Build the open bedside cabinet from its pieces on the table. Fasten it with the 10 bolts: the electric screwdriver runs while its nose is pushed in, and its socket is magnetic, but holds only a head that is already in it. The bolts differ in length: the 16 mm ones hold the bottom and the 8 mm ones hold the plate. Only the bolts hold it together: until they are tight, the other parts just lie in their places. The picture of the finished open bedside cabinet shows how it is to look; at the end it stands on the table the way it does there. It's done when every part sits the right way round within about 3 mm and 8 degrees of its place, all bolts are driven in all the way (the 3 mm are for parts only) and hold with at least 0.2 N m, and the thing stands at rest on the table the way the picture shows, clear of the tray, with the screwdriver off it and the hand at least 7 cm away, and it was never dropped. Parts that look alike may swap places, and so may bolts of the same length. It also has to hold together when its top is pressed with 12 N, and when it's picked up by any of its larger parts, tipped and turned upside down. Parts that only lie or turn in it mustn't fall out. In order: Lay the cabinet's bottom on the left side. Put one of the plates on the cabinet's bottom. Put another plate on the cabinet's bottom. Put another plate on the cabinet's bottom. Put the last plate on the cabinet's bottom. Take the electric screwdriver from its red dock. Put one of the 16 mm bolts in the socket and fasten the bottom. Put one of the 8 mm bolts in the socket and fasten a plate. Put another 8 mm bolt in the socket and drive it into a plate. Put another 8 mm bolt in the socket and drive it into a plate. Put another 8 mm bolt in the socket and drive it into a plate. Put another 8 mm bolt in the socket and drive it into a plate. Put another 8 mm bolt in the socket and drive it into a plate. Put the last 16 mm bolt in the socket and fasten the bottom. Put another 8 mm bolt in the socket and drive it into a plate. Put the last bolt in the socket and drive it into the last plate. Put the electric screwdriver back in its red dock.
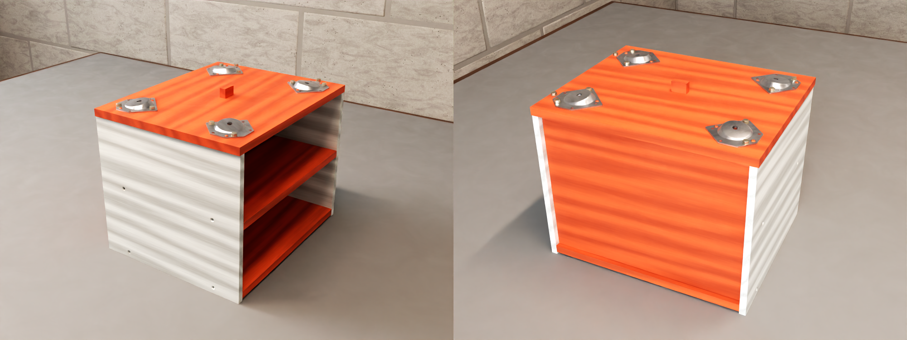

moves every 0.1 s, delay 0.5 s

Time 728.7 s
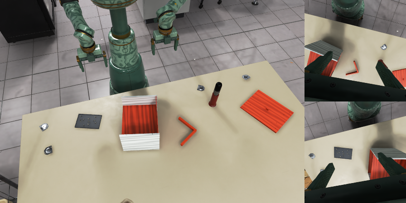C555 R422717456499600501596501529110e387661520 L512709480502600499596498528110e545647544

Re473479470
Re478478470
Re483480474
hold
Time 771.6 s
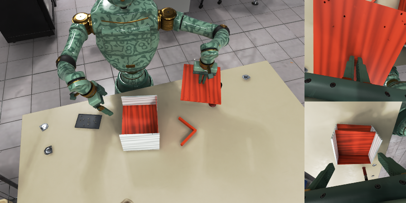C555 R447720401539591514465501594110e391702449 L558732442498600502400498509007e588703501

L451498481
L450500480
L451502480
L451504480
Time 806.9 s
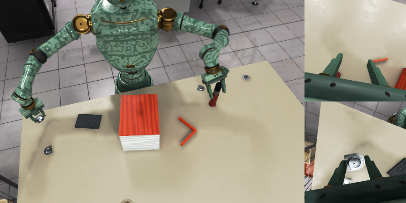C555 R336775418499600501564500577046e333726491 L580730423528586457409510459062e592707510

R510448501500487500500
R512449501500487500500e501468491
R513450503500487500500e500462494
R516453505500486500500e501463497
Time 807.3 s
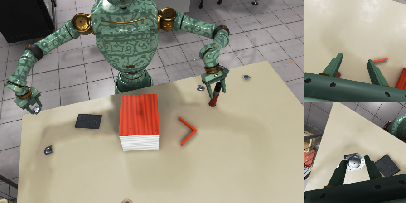C555 R341753418500600501550500587046e332717489 L580730423528586457409510459062e592707510

R526463505500486500500e503469496
R537474504500486500500e506474494
R546487503501486499500e507480493 Le500501500
R551495504500486499500e508483491
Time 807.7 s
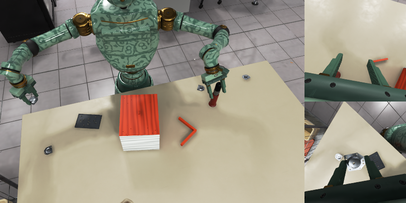C555 R346731419499600500532500595046e332703485 L580730423528586457409510459062e592706510

R551502506500486500500
R551501506500486499500
R553500507500486499500
R554498506500486499500
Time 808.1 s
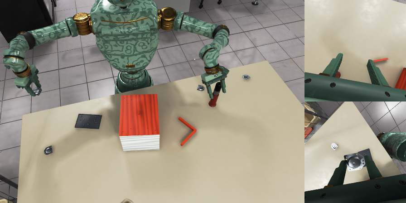C555 R361719421499600500511500599046e334692483 L580730423528586457409509459062e592706510

R554498506500486499500
R553499506500486499500
R553500505500486500500
R554500505500486500500
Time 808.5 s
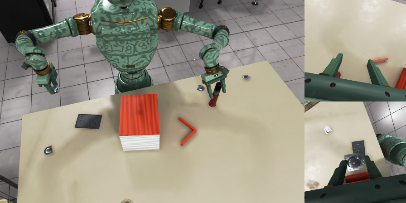C555 R383719424499600500490500600046e339689477 L580730423528586457409510459062e592706510

R553500505500487499500
R551500505500487499500
R549500505500487499500
R549500505500488499500
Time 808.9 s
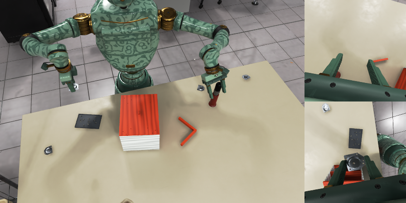C555 R406719427499600499469500595046e350686467 L580730423528586457409510459062e592706510

R550503506499488499500
R549509506499488499500
R543521506500489500500e535520485
R536532505500490500500
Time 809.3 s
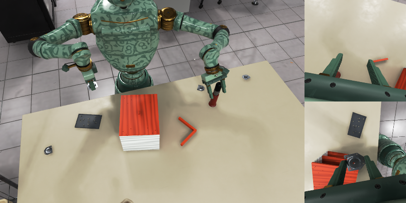C555 R428719429499600500451500587046e365684458 L580730423528586457409510459062e592706510

R531539503500490499500
R527540503499491499500
R521539503499493499500
R516536502499494499500
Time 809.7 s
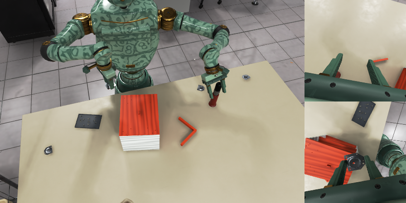C555 R449724432499600500437499577046e381687452 L580730424528586457409510459062e592707510

R510529500
R505519500
R501509501500500500500
hold
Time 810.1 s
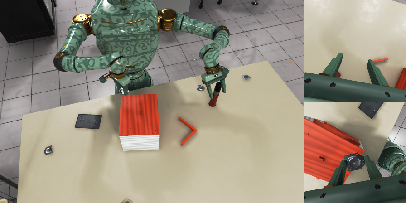C555 R461741434499600499427500568046e391701449 L580730423528586457409509459062e592707510

hold
R500499500
hold
hold
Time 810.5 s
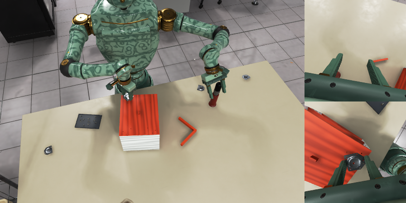C555 R464750434500600499425500566046e393708449 L580730423528586457409510459062e592707510

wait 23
R499501500
R497505498500500498500e496511503
R495509496
R495510496500500498500
R497509498
R499506499
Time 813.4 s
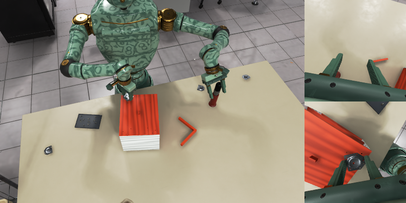C555 R464750434499600499425500566046e393709449 L580730423528586457409509459062e592707510

R500504501
hold
hold
hold
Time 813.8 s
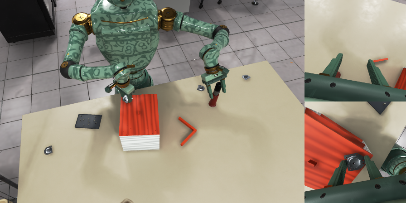C555 R462754432502600499425502566046e391714450 L580730423528586457409510459062e592707510

hold
hold
hold
hold
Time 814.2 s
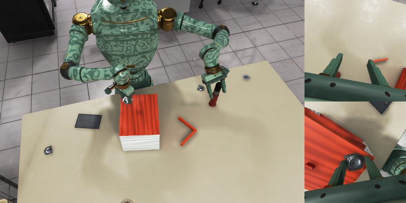C555 R462755432502600499425502566046e391715450 L580730423528586457409509459062e592707510

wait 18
R499499501
hold
hold
R499499501500500500514
R499499500500500500504
R500500500500500500503
hold
R500499501500500500504
hold
hold
hold
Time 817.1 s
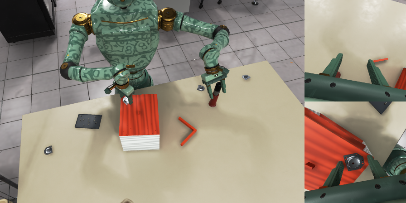C555 R462755432502600499425502566052e391715450 L580730423528586457409510459062e592707510

hold
hold
hold
hold
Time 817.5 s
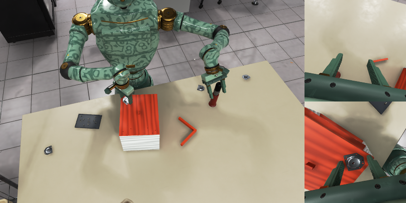C555 R462755432502600499425502566058e391714450 L580730423528586457409510459062e592707510

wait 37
L500500502500499501505
R499491501 L506500508499494504500
R497481501500500500504 L513499516497487507500
R485475498499500501500 L521499525495478511497
R471475494497500502500 L526500531494470515500
R458481490495500502500 L526500532494466517500
R451490488494500503500e462496509 L524500532495465517500
R447493488494500504500 L525500531495464516500
R446492490493501505500 L526500530495463515500
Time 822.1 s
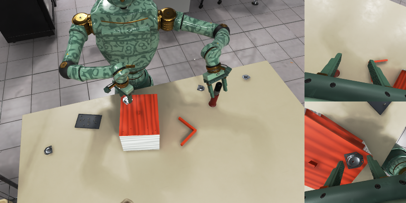C555 R461750432502600499425502566062e389709450 L584730428527587458415501447067e594705517

R447492490492501505500 L526500530495464514500
R446493488492500505500e464503518 L526500530495463514500
R447493487492500505500 L525500528495463514500
R448493487492500505500 L524500527495463513500
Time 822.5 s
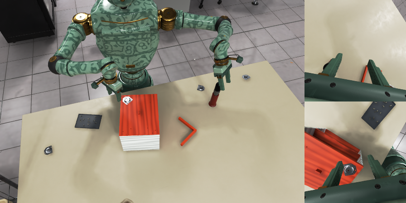C555 R442743427499600491425505566062e373706453 L595731442525590464454478414064e597701530

R447493487492500505500 L523500527496462511500
R444495487491501505500 L523500527496462511500
R445495486491501505500 L521499525496462510500
R447493485492500505500e479511524 L520498524496462510500e498497512
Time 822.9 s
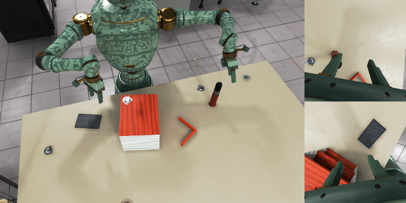C555 R419740422493598479425508565062e356706461 L606731456524592470512466407064e597698541

R448493486492500505500 L520499525496461509500
R449494488492501505500 L521500525497461508500
R449495490493501504500 L519501526497461508500
R451495490494500504500 L519501526497461507500
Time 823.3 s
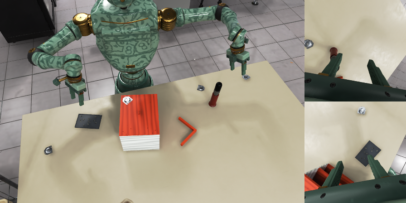C555 R396737416486593467425512565062e343709471 L615731467523594476565467432064e596695549

R460495492495500503500 L520500526498461506500
R471495495496500502500 L521499525498460506500e498496505
R485497497 L521499524498461504500
R495499499 L521500524498461504500
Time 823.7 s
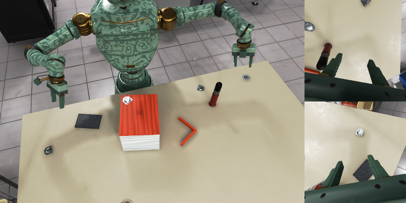C555 R374735410480588457424514564062e335712482 L624731478522596484595475482064e595693554

R499499500 L521501525498460503500
L521501526499460502500e499495502
L521504526499460501500
L521509525499460501500
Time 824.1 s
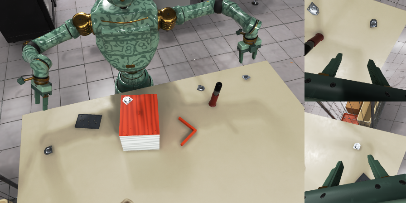C555 R359733406477584451423515562062e331712488 L631731488520598493590485540064e594691556

L518516522499460500500
L514523518499460499500
L510529514500460499500e502503495
L508532511500460498500
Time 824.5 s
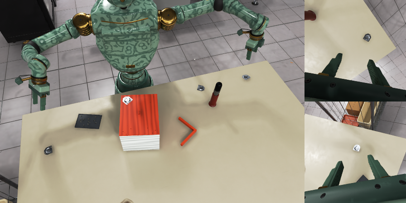C555 R358733406477584451423515562062e331712488 L640732498517598502553489584064e593688557

L506533509500461497500
L506535510501460496500
L507538510501460496500
L508540510501461495500
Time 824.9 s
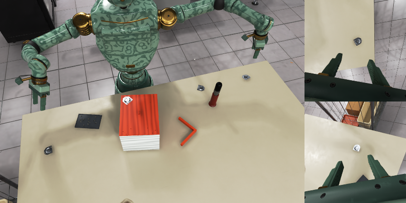C555 R358733406477584451423515562062e331711488 L648740506514599510495491599064e594687556

L508541509501463494500
L507540509501465494500
L505533509501472495500
L504522507501481496500
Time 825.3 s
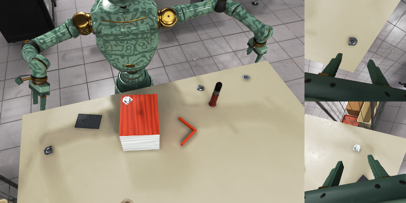C555 R358733406477584451423515562062e331711488 L651756510509598518439491579064e595690551

L502511504501490498500
hold
hold
L500499501
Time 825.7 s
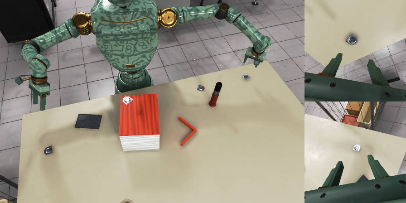C555 R358733406477584451423515562062e331711488 L655773514505597524407496536064e597698544

hold
hold
hold
hold
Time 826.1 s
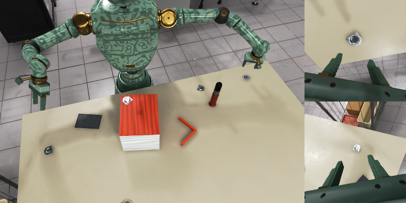C555 R358733406477584451423515562062e331711488 L656778515504597526403498523064e597700542

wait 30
L500501500500505501500
L501503499499513503500
L502506498499522506500
L503507498498530507500
L502508498498536508500
